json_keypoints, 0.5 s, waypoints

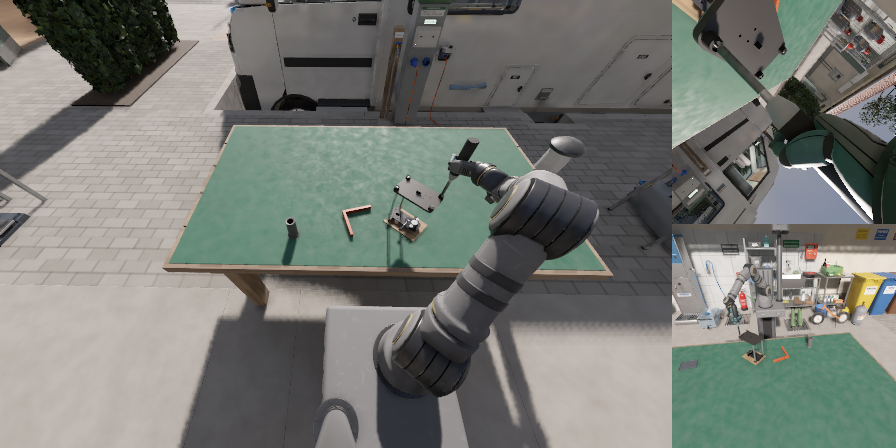R 608 -220 340, 95 -28 -12, 27 95 -14, 0, tips 30 52 87, 16 28 62, 4 28 61. Base. Head 1 55. Camera 12 159 799, 57 1 -82, 2 -100 0
{"arm": {"points": [493.5, -186.1, 354.8, 605.0, -229.8, 341.7, 610.3, -210.7, 338.8], "thumb": [29.9, 52.0, 87.2], "index": [16.3, 28.5, 61.6], "middle": [4.1, 27.5, 60.9]}, "base": [0.0, 0.0, 0.000], "head": [0.019, 0.958]}

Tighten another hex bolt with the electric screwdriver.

{"arm": {"points": [493.3, -186.3, 353.4, 604.7, -229.9, 339.7, 610.0, -210.8, 336.8], "thumb": [28.2, 62.3, 80.4], "index": [17.5, 38.6, 43.7], "middle": [4.9, 37.5, 46.0]}, "base": [0.0, -0.1, 0.000]}
